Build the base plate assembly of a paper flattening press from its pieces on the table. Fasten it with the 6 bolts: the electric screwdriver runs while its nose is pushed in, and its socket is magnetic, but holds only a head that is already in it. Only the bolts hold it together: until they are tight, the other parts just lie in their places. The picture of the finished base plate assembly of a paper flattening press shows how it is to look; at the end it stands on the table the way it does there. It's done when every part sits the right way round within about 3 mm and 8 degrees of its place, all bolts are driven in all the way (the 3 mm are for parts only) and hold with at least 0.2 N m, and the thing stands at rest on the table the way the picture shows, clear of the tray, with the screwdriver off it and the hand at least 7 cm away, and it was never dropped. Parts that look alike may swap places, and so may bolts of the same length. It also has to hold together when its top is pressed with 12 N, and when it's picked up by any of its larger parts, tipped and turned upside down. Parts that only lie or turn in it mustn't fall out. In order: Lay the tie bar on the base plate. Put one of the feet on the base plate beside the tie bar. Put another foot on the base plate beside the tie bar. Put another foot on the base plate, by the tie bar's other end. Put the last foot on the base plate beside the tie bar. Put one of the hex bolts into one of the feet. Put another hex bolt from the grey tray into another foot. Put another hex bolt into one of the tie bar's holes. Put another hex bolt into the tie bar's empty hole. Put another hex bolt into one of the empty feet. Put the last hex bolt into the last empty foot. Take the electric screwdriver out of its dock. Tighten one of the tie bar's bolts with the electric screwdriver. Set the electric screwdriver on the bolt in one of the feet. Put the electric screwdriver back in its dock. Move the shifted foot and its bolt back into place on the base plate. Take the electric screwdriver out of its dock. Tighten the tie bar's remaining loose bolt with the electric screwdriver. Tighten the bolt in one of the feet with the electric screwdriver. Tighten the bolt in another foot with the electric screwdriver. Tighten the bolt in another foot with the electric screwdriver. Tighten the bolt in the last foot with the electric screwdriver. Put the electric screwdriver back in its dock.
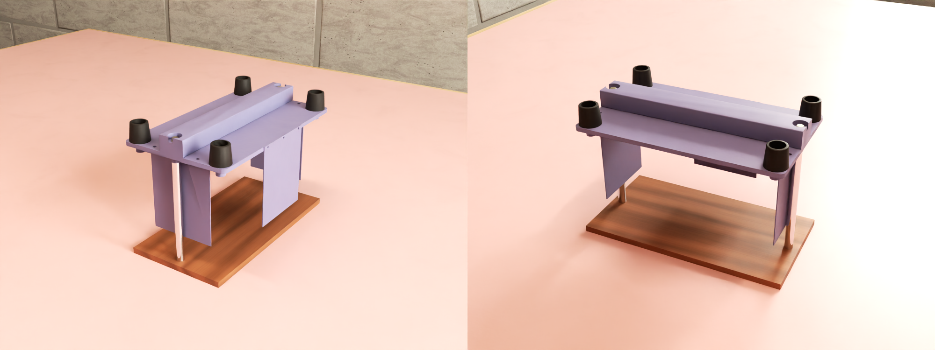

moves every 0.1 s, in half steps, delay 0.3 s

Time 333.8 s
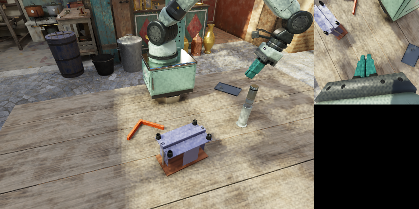C536 R594587414459591503507500600006e559489441

R420494432497498477500
R421498437499500477500
R415500439499500477500
R413500445499498477500
R411502449499498477500
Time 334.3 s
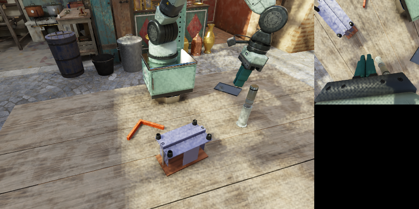C536 R571585392483598501506500600006e534478437

R410502453499500477500
R407508456497500477500
R412512463497498477500
R408518462499498477500
R410522461500498480500
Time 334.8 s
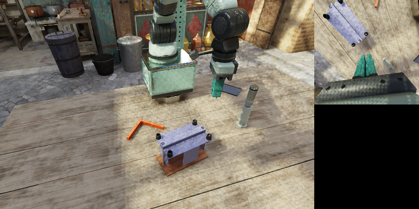C536 R549586380503600500505500600006e519475436

R411528455500500480500
R417532448498500481500
R415540445498500481500
R420546451498498481500
R427554460499498485500
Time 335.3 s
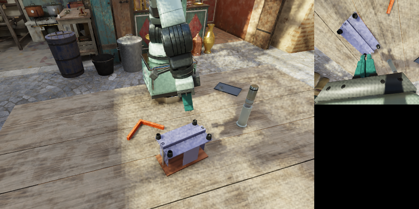C536 R524592368523597499504500600006e500479429

R433560470499500487500
R450562477500500490500
R468554485499500494500
R487538493
R496522497
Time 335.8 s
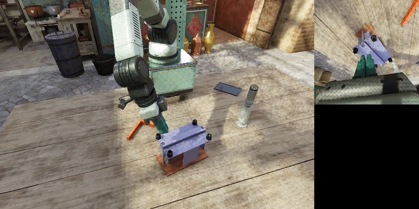C536 R504606357538593499503500600006e479494418

R500510500
hold
hold
hold
hold
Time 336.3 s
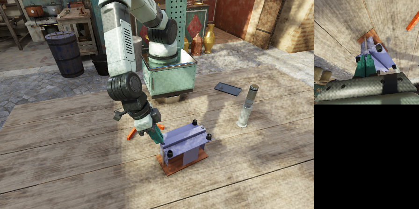C536 R502614356539592498503500600006e474501413

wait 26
R500502500
R500504500
R502508500
R502508500
R500508502
R500508502
R500508500
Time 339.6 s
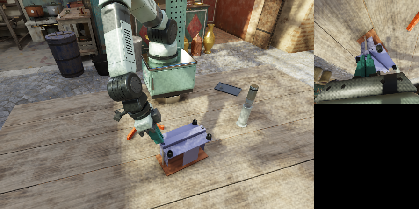C536 R502615356539592498503500600006e474502413

R500506500
R500504500
hold
R500502500
hold
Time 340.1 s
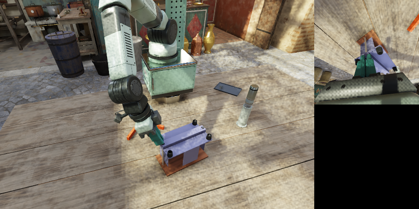C536 R502617356539592498503500600006e473503412

hold
hold
hold
hold
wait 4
R500502500
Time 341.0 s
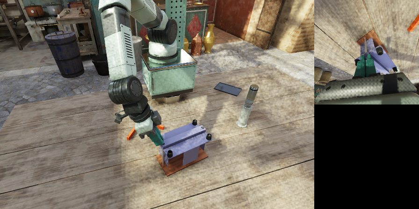C536 R502617356539592498503500600006e473503412

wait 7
R500500500
R500496500
R502494500
hold
hold
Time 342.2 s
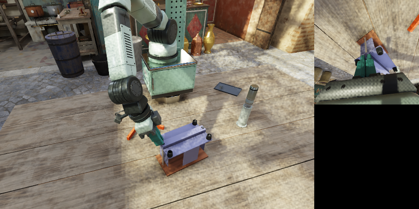C536 R502617356539592498503500600006e473503412

R500502498
R500504498
R500504500
hold
hold
hold
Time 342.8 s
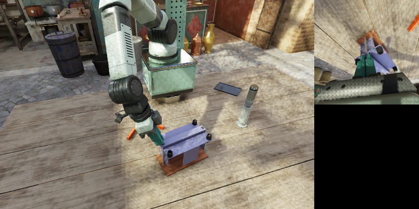C536 R502617356539592498503500600006e473503412

R500502500
R500504500
R500500500
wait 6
R500502500
hold
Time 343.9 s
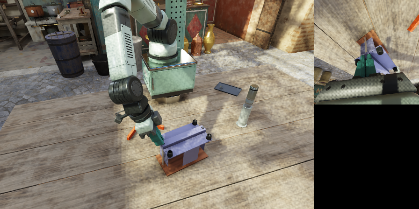C536 R502617356539592498503500600006e473503412

hold
R500504500
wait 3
R500502500
R500500500
R500498500
R500494500
hold
hold
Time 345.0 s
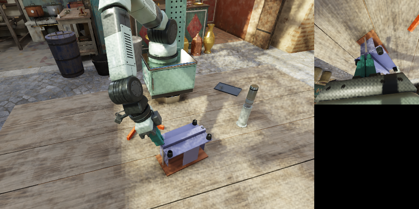C536 R502617356539592498503500600006e473503412

hold
R502504500
hold
R500504500
hold
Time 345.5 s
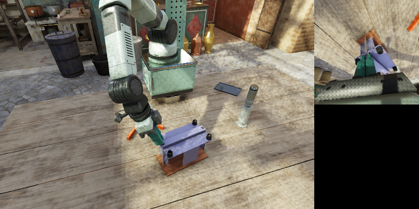C536 R502616356539592498503500600006e473503412

hold
hold
hold
hold
hold
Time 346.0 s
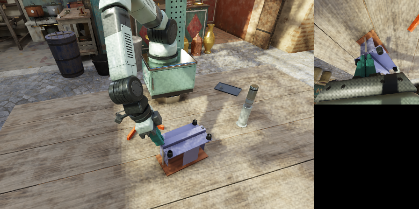C536 R502617356539592498503500600006e473503412

hold
hold
R500502500
hold
hold
hold
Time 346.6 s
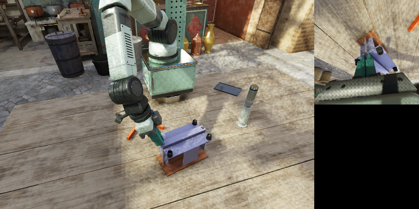C536 R502617356539592498503500600006e473503412

hold
hold
hold
hold
R500500500
R500498500
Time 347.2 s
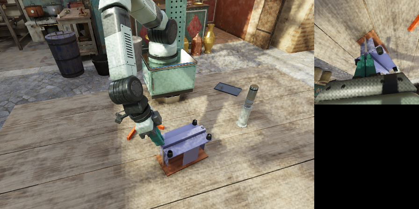C536 R502617356539592498503500600006e473503412

hold
R500500500
R500504500
hold
R502502502
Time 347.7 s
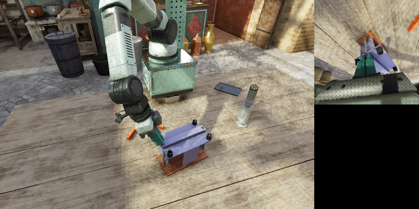C536 R502617356539592498503500600006e473503412

R500502502
R498502502
R496502499
R499502496
R501502496
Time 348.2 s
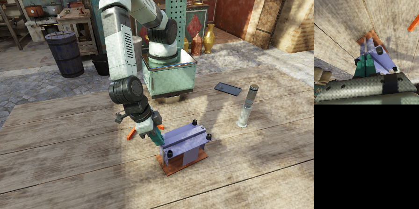C536 R502617356539592498503501600006e473503412

R504500499
hold
R502500500
R502500502
hold
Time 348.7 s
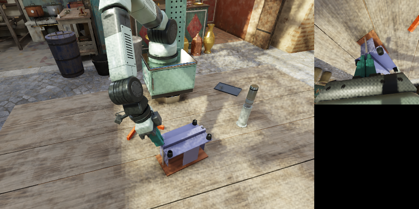C536 R502617355539592499503500600006e473504412

hold
hold
R500500500e474510505
hold
hold
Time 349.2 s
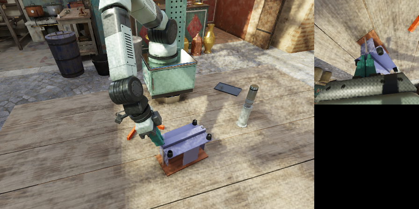C536 R502617356539592498503501600006e473503412

R500502500500500500514
R500502500500500500507
hold
hold
hold
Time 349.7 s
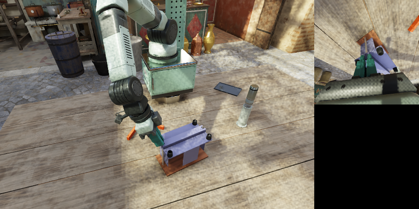C536 R502617356539592498503501600016e470505413

hold
hold
hold
hold
Re491504502
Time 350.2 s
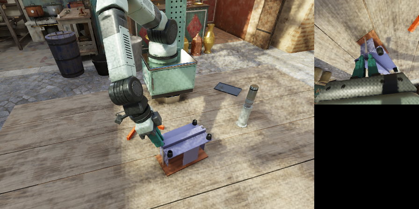C536 R502617356539592498503500600013e470505413

hold
hold
hold
hold
hold
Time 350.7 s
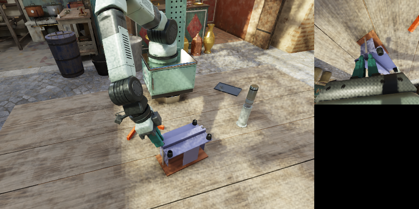C536 R502617356539592498503500600013e469505413

hold
hold
hold
hold
hold
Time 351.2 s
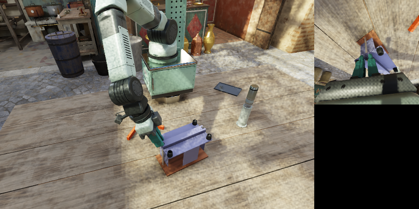C536 R502617356539592498503500600013e469505413

hold
hold
hold
hold
hold
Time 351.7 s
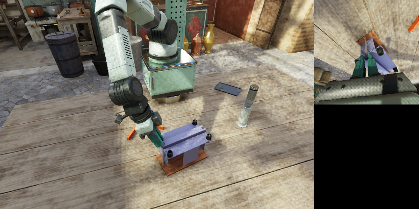C536 R502617356539592498503500600013e469505413

hold
hold
hold
hold
hold
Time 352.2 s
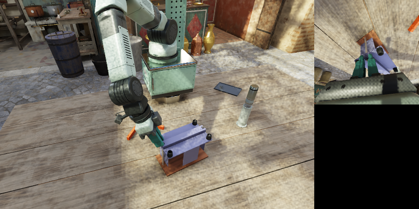C536 R502617356539592498503500600013e469505413

hold
hold
hold
hold
hold
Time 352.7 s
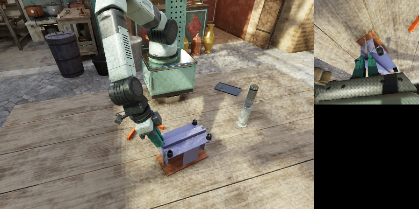C536 R502617356539592498503500600013e469505413

hold
hold
hold
hold
hold
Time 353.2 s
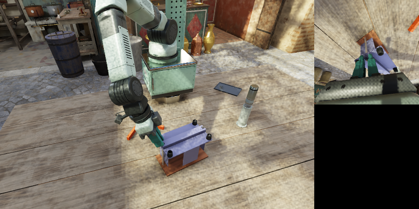C536 R502617356539592498503500600013e469505413

hold
hold
hold
hold
hold
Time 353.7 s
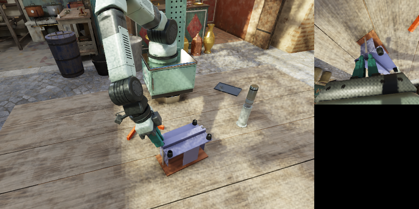C536 R502617356539592498503500600013e469505413

hold
hold
hold
hold
hold
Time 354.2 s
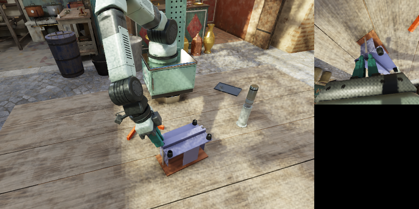C536 R502617356539592498503500600013e469505413

hold
hold
hold
hold
hold
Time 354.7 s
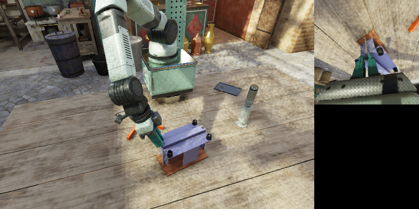C536 R502617356539592498503500600013e469505413

hold
hold
hold
hold
hold
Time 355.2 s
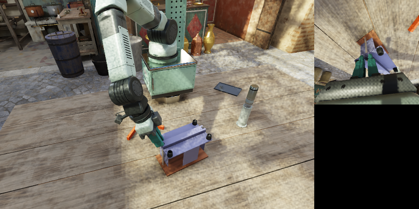C536 R502617356539592498503500600013e469505413

hold
hold
hold
hold
hold
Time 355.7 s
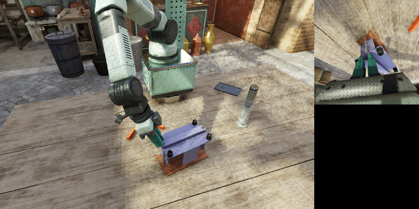C536 R502617356539592498503500600013e469505413

hold
hold
hold
hold
hold
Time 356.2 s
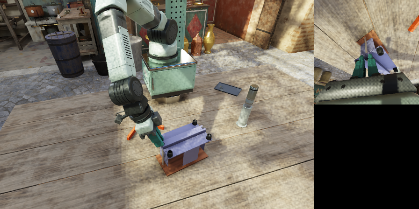C536 R502617356539592498503500600013e469505413

hold
hold
hold
hold
hold
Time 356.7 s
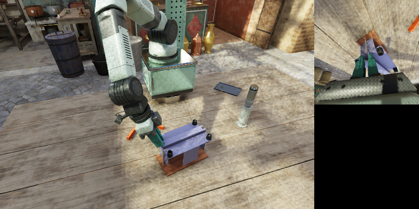C536 R502617356539592498503500600013e469505413

hold
hold
hold
hold
hold
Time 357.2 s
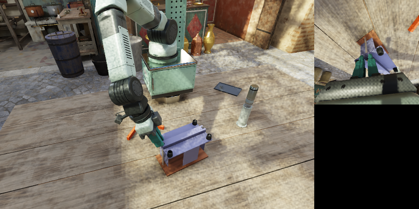C536 R502617356539592498503500600013e469505413

R500498500
R502488500
R504474503
R509456506
R517438508502500500500
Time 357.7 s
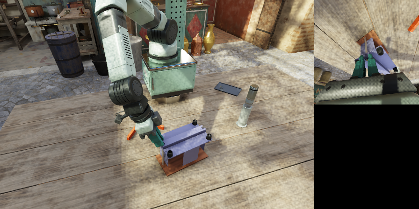C536 R502617356539592498503500600013e469505413

R528426512502500502500
R543422519501500504504
R557426530501498506500
R565438542501498506500
R570444547501498506500
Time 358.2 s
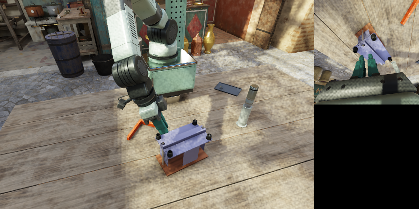C536 R507601358538593499503500600013e473496419

R576448549500498508500
R578452547500498508500
R584456546500498508500
R591468544500498508500
R593478542502498509504
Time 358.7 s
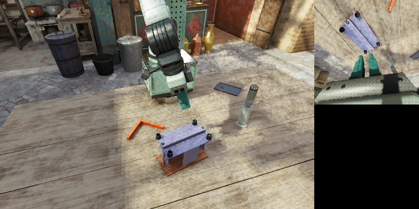C536 R528584371530595499501500600017e492478433

R593480544502498511500
R589480545500498510500
R584486548500498510500
R582492550500498510500
R581494554500498510500
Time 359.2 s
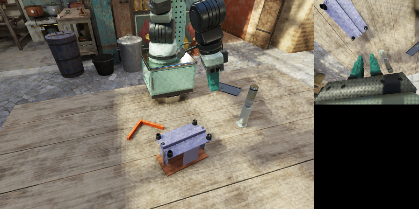C536 R551577382522598500500500600021e504473440

R580494558500496508500
R583496562500496508500
R578500565500498510505
R570502574500498510500
R559504578500498510503
